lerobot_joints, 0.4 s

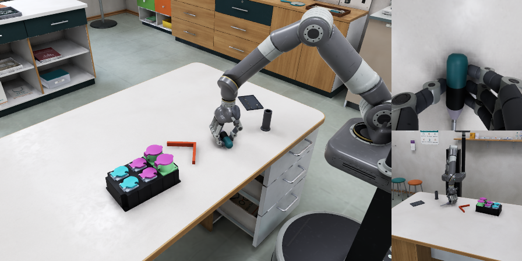R joints -29 40 -12 101 0 47 -59, 585 194 27, 0 1 -100, 53 85 1, 30, tips 0 -28 175, 30 24 178, 0 24 178, -30 24 178. Torso joints 679. Base. Camera -129 1197 915, 55 -61 -57, -74 -67 1
{"j1.pos": -29.1, "j2.pos": 39.9, "j3.pos": -11.6, "j4.pos": 100.7, "j5.pos": -0.4, "j6.pos": 46.9, "j7.pos": -59.2, "grip.pos": 19, "thumb_x.pos": 0.0, "thumb_y.pos": -28.4, "thumb_z.pos": 175.5, "index_x.pos": 30.3, "index_y.pos": 24.5, "index_z.pos": 177.6, "middle_x.pos": 0.0, "middle_y.pos": 24.5, "middle_z.pos": 178.0, "ring_x.pos": -30.3, "ring_y.pos": 24.4, "ring_z.pos": 178.1, "t1.pos": 679.1, "forward.pos": 0.0, "left.pos": 0.0, "turn_left.pos": 0.0}

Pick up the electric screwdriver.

{"j1.pos": -28.3, "j2.pos": 39.0, "j3.pos": -11.1, "j4.pos": 96.6, "j5.pos": -1.2, "j6.pos": 55.3, "j7.pos": -59.6, "grip.pos": 10, "thumb_x.pos": 0.0, "thumb_y.pos": -4.3, "thumb_z.pos": 166.4, "index_x.pos": 30.3, "index_y.pos": 10.7, "index_z.pos": 172.8, "middle_x.pos": 0.0, "middle_y.pos": 10.5, "middle_z.pos": 173.9, "ring_x.pos": -30.3, "ring_y.pos": 8.7, "ring_z.pos": 173.1, "t1.pos": 679.3, "forward.pos": 0.0, "left.pos": 0.0, "turn_left.pos": 0.0}
